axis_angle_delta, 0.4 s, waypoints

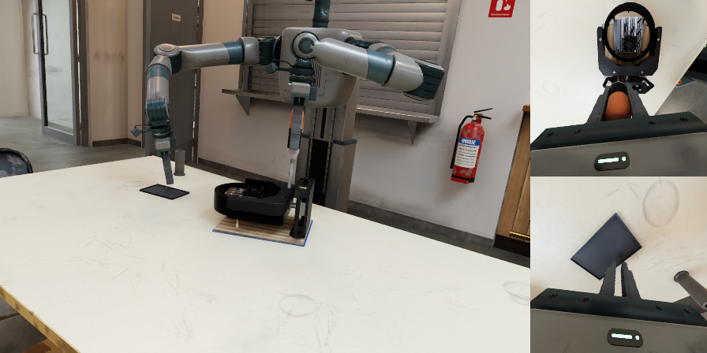R 606 -228 40, -22 2 -98, -63 -76 12, 12. L 620 295 266, 0 -1 -100, -84 -55 0, 35. Base. Camera 1597 917 475, -78 -57 -26, -60 79 8

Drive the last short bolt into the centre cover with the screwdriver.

right position: 0.0 -0.3 -0.8
left position: 0.1 0.1 0.1; rotation: 0.12 -0.75 -0.65 0.2; gripper: 2.5
base: 0.0 0.0 0.0
